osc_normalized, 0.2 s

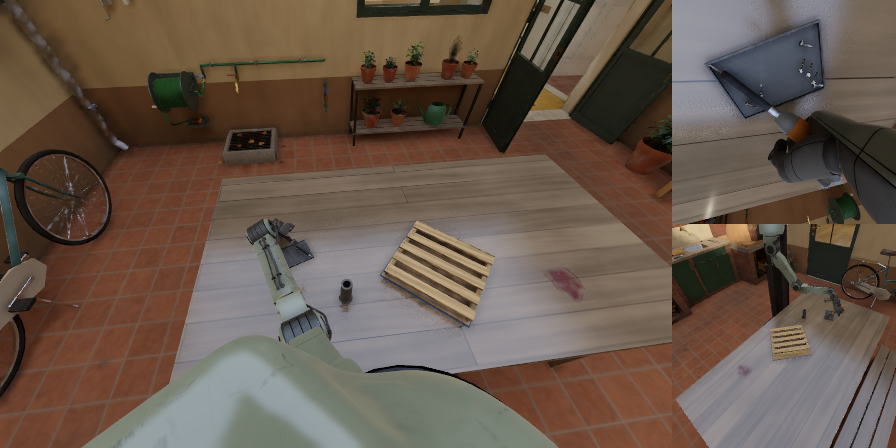R 363 694 71, 85 47 -23, -40 29 -87, 0, tips 44 76 123, 27 49 78, 7 48 77, -14 45 70. Base. Head 50 50. Camera 80 60 845, 41 49 -77, 76 -64 0

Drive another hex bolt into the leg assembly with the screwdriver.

[0.017, -0.032, 0.054, 0.065, -0.175, -0.095, 1.00, 0.000, 0.000, 0.000, 0.000, 0.000, 0.000, 0.000, 0.000, 0.000, 0.001, 0.006, 0.006, 0.000, 0.000, 0.000, 0.000, 0.000]
